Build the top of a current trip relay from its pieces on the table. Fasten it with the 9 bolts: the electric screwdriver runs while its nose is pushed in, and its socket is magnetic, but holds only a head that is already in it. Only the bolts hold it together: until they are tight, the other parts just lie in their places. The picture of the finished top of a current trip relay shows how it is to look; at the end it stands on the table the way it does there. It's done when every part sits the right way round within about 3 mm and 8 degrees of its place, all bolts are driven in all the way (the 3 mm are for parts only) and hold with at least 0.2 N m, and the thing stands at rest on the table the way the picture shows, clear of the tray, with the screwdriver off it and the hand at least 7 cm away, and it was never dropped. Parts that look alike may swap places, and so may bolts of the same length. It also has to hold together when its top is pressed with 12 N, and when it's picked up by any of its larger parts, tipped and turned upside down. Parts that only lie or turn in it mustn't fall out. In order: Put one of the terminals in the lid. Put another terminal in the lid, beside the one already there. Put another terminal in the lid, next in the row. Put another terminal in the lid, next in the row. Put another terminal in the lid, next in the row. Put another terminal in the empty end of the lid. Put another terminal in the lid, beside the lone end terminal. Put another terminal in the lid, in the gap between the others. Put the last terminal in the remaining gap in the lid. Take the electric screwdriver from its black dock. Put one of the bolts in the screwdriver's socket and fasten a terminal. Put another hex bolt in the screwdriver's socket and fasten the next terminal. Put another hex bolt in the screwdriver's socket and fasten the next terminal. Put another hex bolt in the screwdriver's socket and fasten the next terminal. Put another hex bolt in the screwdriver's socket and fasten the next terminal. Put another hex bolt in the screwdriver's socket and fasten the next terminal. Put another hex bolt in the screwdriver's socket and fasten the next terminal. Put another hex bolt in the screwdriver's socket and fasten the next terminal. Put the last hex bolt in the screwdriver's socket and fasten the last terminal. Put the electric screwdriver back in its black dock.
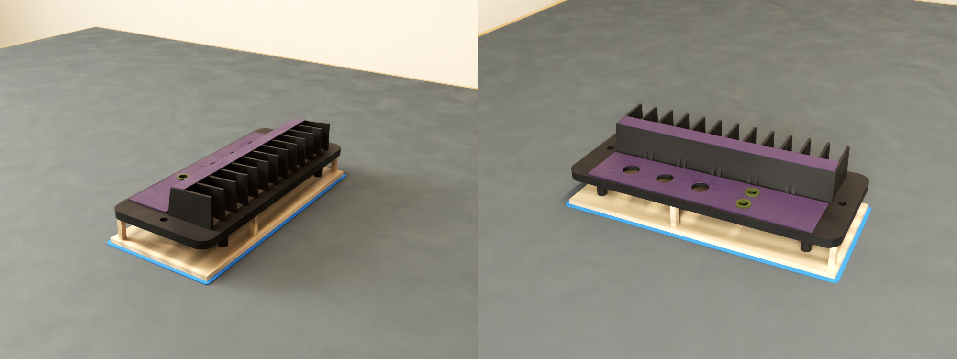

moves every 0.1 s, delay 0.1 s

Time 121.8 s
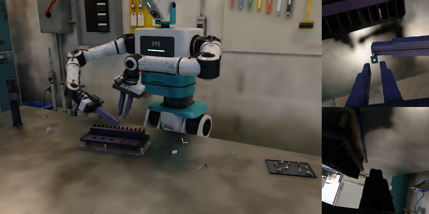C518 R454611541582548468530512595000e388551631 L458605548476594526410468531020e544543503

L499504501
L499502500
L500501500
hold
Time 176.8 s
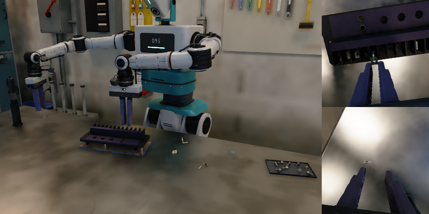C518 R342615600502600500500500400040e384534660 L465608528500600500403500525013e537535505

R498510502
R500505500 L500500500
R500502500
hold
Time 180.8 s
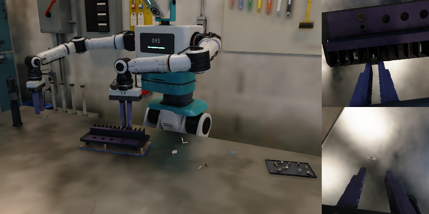C518 R341618601500600500504500400040e384535660 L465612528498600501403498522013e537537505

L499501500501500501500
L500502499499500496500
L500502499499500496500
L500502500
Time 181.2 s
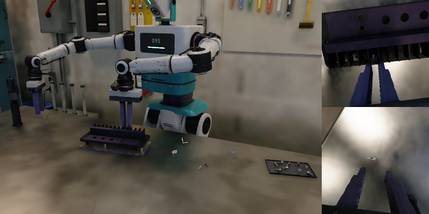C518 R341618601500600500504500400040e384535660 L465613527500600501403500522013e536537505

hold
hold
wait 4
L500501499
hold
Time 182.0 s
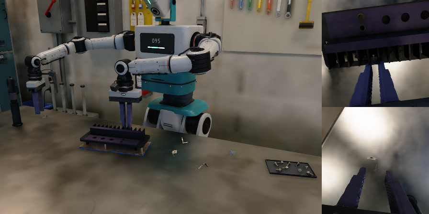C518 R341618601500600500504500400040e384535660 L465613527500600501403500522013e536537505

L500502500
L500501500500500500514
L500501500500500500507
hold
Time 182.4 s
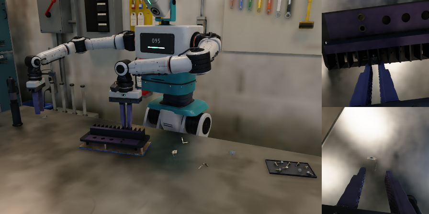C518 R341618601500600500504500400040e384535660 L465614527500600501403500522017e536538505

L500500500
hold
hold
hold
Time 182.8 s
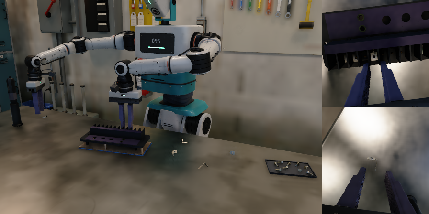C518 R341618601500600500504500400040e384535660 L465614527500600501403500522020e536538505

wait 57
R500500500500500500473
R501502500
R501504500
R501507500
R501509500
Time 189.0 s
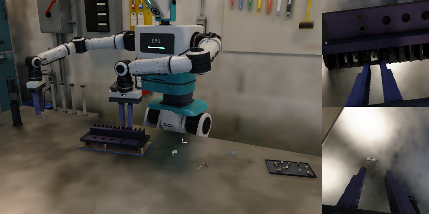C518 R341620601500600500504500400036e384535660 L465614527500600501403500522020e536538505

R501510500
R501510500
R500509500
R500508500
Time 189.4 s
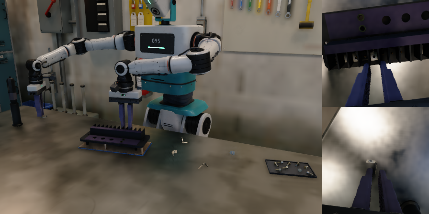C518 R341624601500600500504500400013e385537659 L465614527500600501403500522020e536538505

R500506500
R500503501
R500502501
hold
